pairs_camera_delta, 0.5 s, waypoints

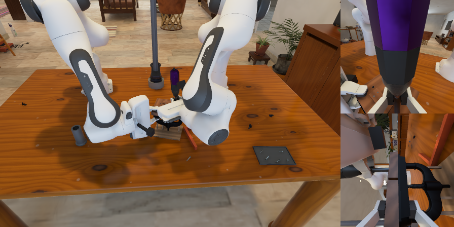R -60 0 852, 89 -28 37, -1 78 63, 34. L 24 -57 814, -43 -46 78, 90 -33 30, 10. Camera 669, 1 -78 -63

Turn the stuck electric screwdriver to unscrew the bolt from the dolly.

R: position x=+1 y=+0 z=+0 rotation rx=-0.9 ry=+0.1 rz=+0.3 grip=-34 | L: position x=+0 y=+0 z=+0 rotation rx=+0.1 ry=-4.4 rz=-3.7 grip=-10
